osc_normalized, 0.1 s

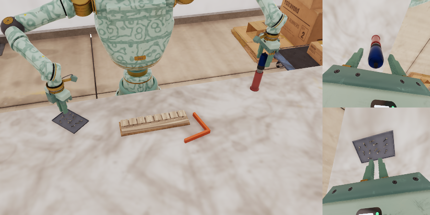R 397 -391 849, 0 0 -100, 73 68 0, 13. L 352 581 941, 0 -1 -100, -100 -1 0, 72. Base. Camera 1365 -165 1711, -71 16 -69, 22 98 0

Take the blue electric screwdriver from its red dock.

[0.000, 0.000, 0.000, 0.000, 0.000, 0.000, 0.76, -0.003, 0.000, -0.013, 0.000, 0.000, 0.000, -0.31, 0.000, 0.000, 0.000]
